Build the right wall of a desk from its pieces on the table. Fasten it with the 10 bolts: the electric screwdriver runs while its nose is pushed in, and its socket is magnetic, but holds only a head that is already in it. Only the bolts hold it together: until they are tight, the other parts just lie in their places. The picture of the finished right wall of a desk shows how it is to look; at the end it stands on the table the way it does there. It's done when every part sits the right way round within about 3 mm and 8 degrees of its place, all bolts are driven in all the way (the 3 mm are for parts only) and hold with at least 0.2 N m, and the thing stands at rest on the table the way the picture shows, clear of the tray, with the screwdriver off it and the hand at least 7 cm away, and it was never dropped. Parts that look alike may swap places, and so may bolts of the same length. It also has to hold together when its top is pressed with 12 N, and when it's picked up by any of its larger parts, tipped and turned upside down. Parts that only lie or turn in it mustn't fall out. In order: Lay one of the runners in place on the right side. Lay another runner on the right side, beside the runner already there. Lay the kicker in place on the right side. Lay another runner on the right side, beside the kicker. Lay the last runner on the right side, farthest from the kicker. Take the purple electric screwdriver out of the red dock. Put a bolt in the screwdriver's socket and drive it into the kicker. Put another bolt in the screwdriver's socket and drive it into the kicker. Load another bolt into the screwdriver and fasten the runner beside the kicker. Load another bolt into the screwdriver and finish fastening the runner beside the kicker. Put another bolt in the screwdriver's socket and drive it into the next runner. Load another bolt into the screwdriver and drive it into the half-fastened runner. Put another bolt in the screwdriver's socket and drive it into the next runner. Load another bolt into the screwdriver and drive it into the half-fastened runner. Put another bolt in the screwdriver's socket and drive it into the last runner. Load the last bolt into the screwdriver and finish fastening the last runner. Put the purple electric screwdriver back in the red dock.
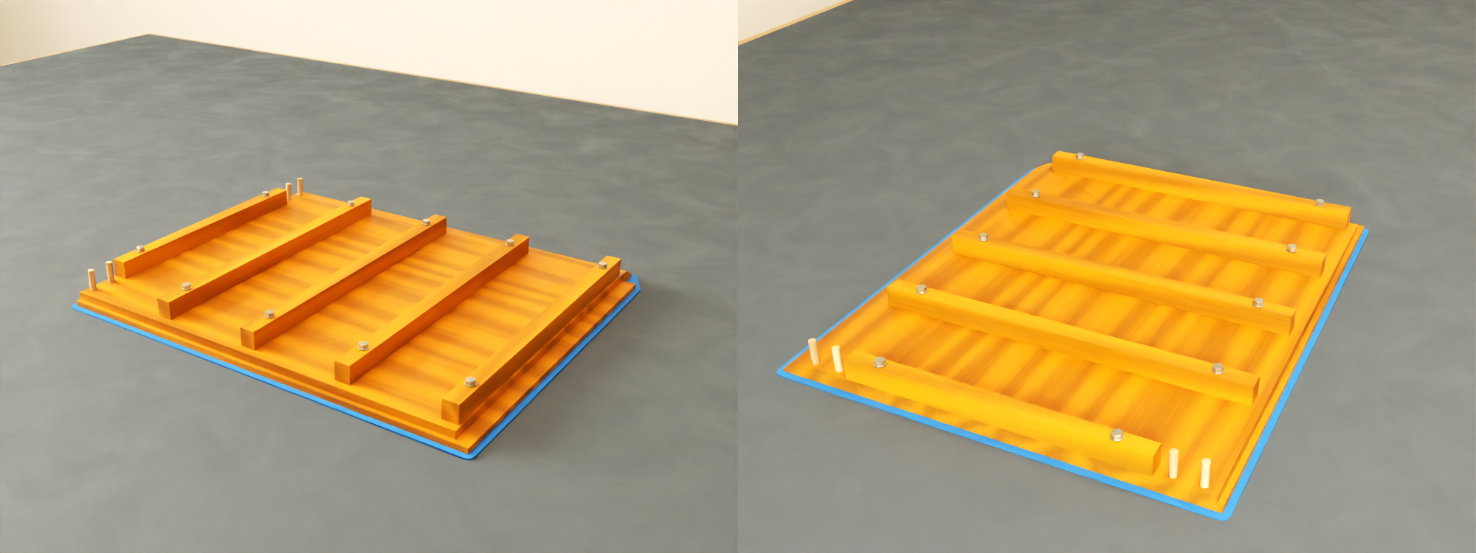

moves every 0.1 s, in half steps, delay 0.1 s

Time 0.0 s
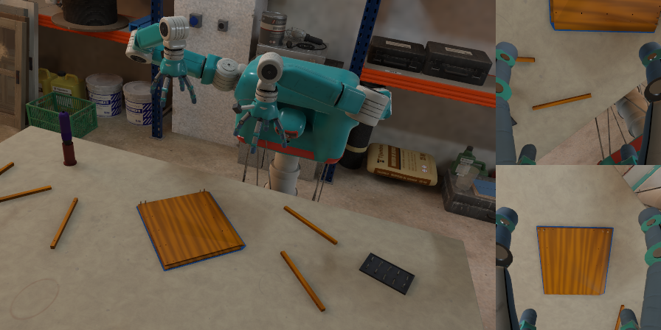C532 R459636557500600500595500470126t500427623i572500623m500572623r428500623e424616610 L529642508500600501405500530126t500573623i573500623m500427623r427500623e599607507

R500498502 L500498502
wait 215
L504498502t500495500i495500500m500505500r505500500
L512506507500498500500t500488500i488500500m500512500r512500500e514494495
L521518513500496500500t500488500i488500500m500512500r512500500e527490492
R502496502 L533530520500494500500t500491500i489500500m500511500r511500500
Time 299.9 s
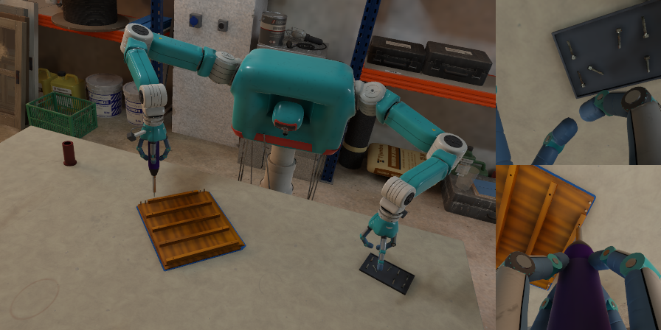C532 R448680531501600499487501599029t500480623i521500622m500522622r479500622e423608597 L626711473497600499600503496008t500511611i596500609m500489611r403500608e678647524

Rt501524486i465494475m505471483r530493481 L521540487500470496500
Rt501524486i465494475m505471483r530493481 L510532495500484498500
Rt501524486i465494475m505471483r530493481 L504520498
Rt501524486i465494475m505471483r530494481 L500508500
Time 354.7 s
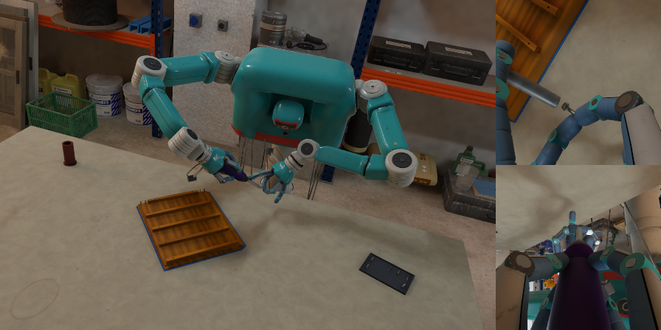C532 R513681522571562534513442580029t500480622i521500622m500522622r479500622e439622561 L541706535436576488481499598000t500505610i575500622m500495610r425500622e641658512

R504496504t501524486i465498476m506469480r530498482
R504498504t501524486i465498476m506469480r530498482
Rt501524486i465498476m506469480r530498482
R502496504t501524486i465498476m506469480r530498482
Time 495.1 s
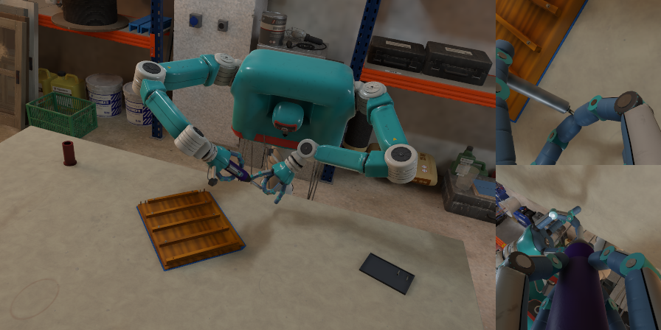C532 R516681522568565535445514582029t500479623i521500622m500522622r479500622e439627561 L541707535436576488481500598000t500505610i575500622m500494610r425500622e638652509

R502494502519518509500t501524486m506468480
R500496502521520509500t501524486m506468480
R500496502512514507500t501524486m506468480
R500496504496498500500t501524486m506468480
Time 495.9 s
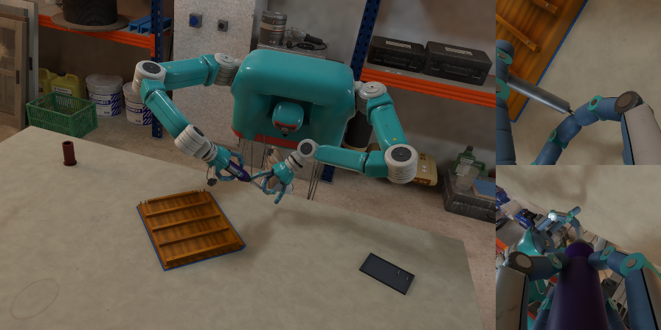C532 R516681522568565534449508586029t500479623i521500622m500522622r479500622e439626561 L541707535436576488481500598000t500505611i575500622m500494611r425500622e638652509

Rt501524486m506468480
Rt501524486m506468480
Rt501524486m506468480
Rt501524486m506468480
Rt501524486m506468480
Rt501524486m506468480
Rt501524486m506468480
Rt501524486m506468480
Rt501524486m506468480
Rt501524486m506468480
Rt501524486m506468480
Rt501524486m506468480
Rt501524486m506468480
Rt501524486m506468480
Rt501524486m506468480
Rt501524486m506468480
Rt501524486m506468480
Rt501524486m506468480
Rt501524486m506468480
Rt501524486m506468480
Rt501524486m506468480
Rt501524486m506468480
Rt501524486m506468480
Rt501524486m506468480
Rt501524486m506468480
Rt501524486m506468480
Rt501524486m506468480
Rt501524486m506468480
Rt501524486m506468480
Rt501524486m506468480
Rt501524486m506468480
Rt501524486m506468480
Rt501524486i466500478m506468480 L500498502t500498499m500504497
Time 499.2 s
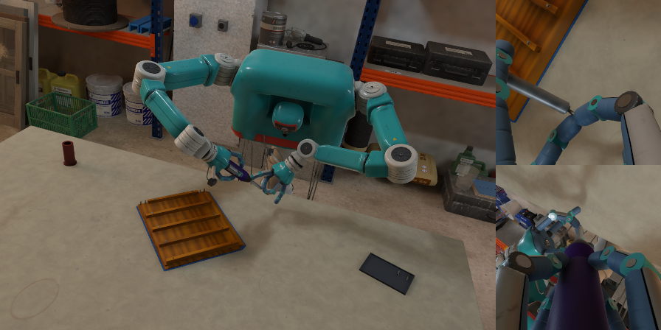C532 R516681522568565534449508586029t500479623i521500622m500522622r479500622e439626561 L541707535436576488481500598000t500505611i575500622m500494611r425500622e638652509

Rt501524486m506468480 Lt500499500m500501500
Rt501524486m506468480 Lt500501500m500499500
Rt501524486m506468480 Lt500503500m500497500
Rt501524486m506468480 Lt500504500m500496500
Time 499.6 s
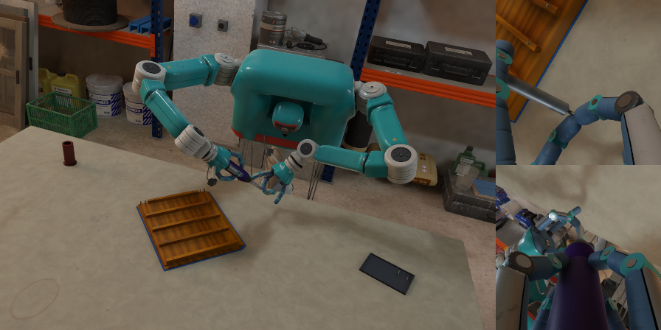C532 R516681522568565534449508586029t500479623i521500622m500522622r479500622e439626561 L541707535436576488481500598000t500506611i575500622m500493611r425500622e638652509

Rt501524486m506468480 Lt500506500i504500498m500495500r496500498
Rt501524486m506468480 Lt500505500i512500494m500496500r490500495
Rt501524486i466500477m506468479 Li514500492r488500494
Rt501524486m506468480 Li514500491r486500491
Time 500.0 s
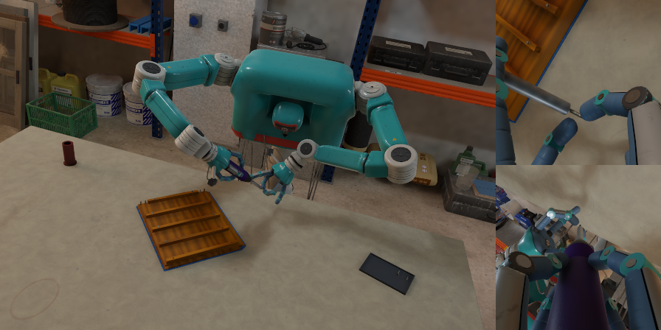C532 R516681522568565534449508586029t500479623i521500622m500522622r479500622e439626561 L541707535436576488481500598010t500512611i585500617m500488611r416500618e638652509

Rt501524486m506468479 Li510500492r489500492
Rt501524486m506468480 Li507500494r492500494
Rt501524486m506468480 Li503500498r495500496
R498494502t501524486m506468480 Li504500496
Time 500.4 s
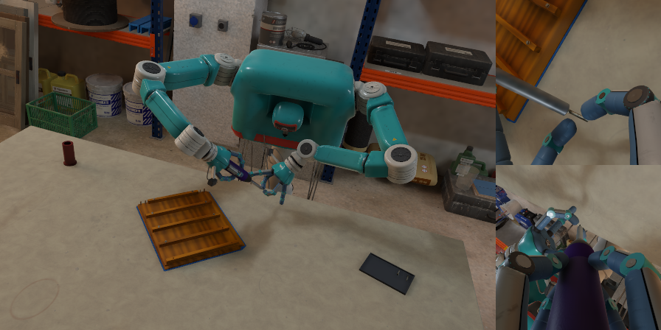C532 R516681522568565534449508586029t500479623i521500622m500522622r479500622e439626561 L541707535436576488481500598011t500513611i594500610m500488611r405500609e638652509

R496492500t501524486m506468480 Li504500497
R492486498t501524486m506468479e500490500 Li504500496
R485476491t501524486m506468480 Li501500499
R479470481t501524486m506468480
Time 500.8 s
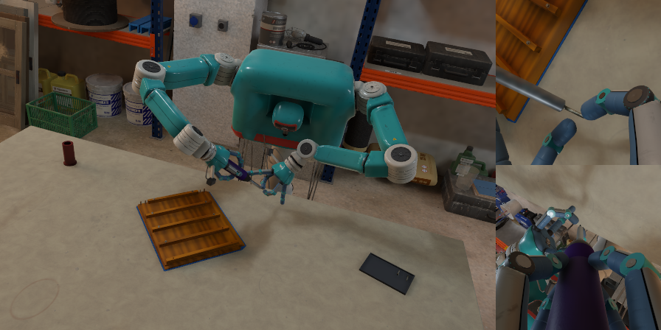C532 R514679521568565534449508586029t500479623i521500622m500522622r479500622e439624561 L541707535436576488481500598011t500513611i597500607m500488611r404500609e638652509

R480472469t501524486m506468480 Li499500501
R486474461500500502500t501524486m506468480
R494480466497504510500t501524486m506468480 L504498500
R496484472495508520500t501524486m506468480 L510502503t500499500m500501500
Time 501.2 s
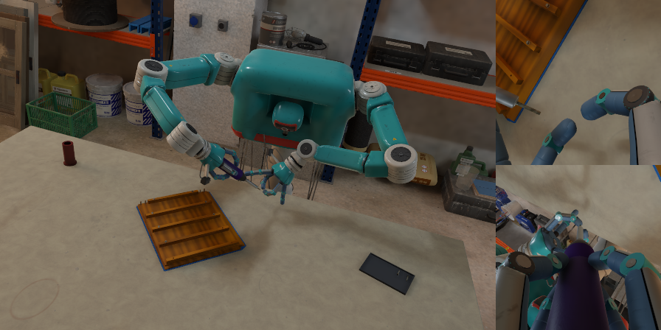C532 R511675513566567533450507586029t500479623i521500622m500522622r479500622e442623558 L541707535436576488481500598011t500513611i596500608m500488611r404500609e639652509

R497486476494512530500t501524486m506468480 L524510507500498500500t500497498i497500503m500504497r501500501
R497488478494516538500t501524486m506468480 L540506502504496498500t500495497i495500504m500507496r505500504
R499492480493518542500t501524486m506468480 L555482481508492493500i495500504m500507496r507500505
R501494482491520544500t501524486m506468480 L560460466511488491500t500501502i502500498m500498503r500500499
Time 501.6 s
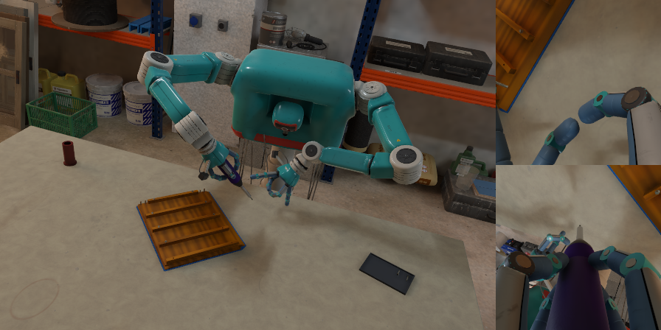C532 R510674507550584523459499591029t500479623i521500622m500522622r479500622e447613556 L549707533438578488478497597001t500508608i592500612m500494608r408500612e646650510

R503494484489520543500t501524486m506468479e537442490 L560454462511486491500t500503503r495500496
R503494486487522541500t501524486m506468479 L562456464511486489500m500495503r495500496
R501494486487522541500t501524486m506468480 L562462462513486489500r497500498e553426511
R501496486486522539500t501524486m506468480 L565470460513486489500
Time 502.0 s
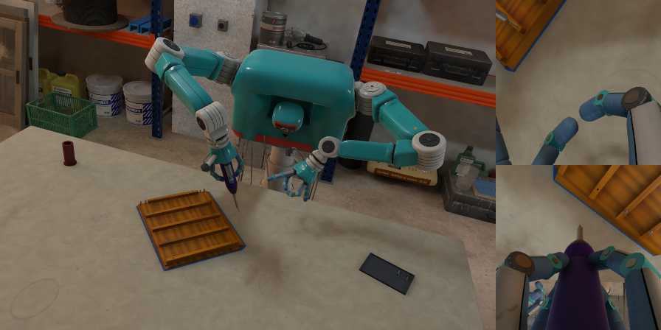C532 R509674503523597510475496597029t500479623i521500622m500522622r479500622e455602554 L563699525446583489467491594008t500511611i596500609m500489611r404500609e659635511

R501500488486520533500t501524486m506468480 L571480454511484487500
R500504492490516527500t501524486m506468480 L579484451511482485500
R500508494495510518500t501524486i465500476m506468479 L583486447513480485500
R502512498498504508500t501524486m506468479 L588488441515478483500
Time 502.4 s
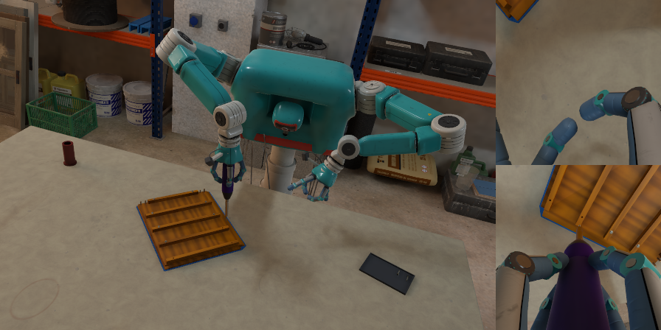C532 R509676501504600501487500599029t500479623i521500622m500522622r479500622e463596552 L580696514456589490454487588009t500511611i596500608m500489611r403500608e672624518

R500514500t501524486m506468480 L588492441515478483500
R500510502t501524486i466500477m506468480 L588494443513478483500e538470532
R500502502t501524486m506468480 L590496445511476483500
Rt501524486m506468480 L592500446509476483500
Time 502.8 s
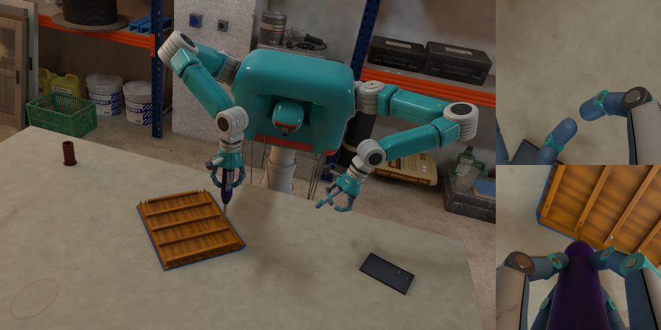C532 R509679500503600500487500599029t500479623i521500622m500522622r479500622e463598551 L600695501469595493438485577009t500511611i596500608m500489611r403500608e681618525

R502494502498500502500t501524486i465500476m506468479 L592504444509476483500
Rt501524486m506468479 L590510443507476482500
R502494502500500500500t501524486i465500477m506468480 L586512443507478482500
Rt501524486i466500477m506468480 L581516447507478484500e502500502
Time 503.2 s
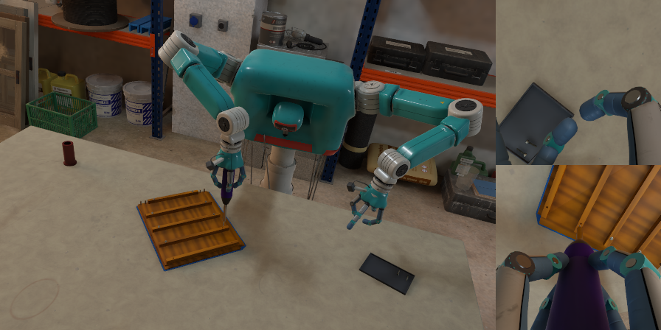C532 R509680500502600500487501599029t500479623i521500622m500522622r479500622e464598551 L620698489482598495423489563009t500511611i596500608m500489611r403500608e685617529

Rt501524486m506468480 L573520452505480486500
Rt501524486i465500476m506468479 L565524456505482486500
Rt501524486m506468479 L558528462505484486500
R500494502t501524486m506468480 L556534463503484488500
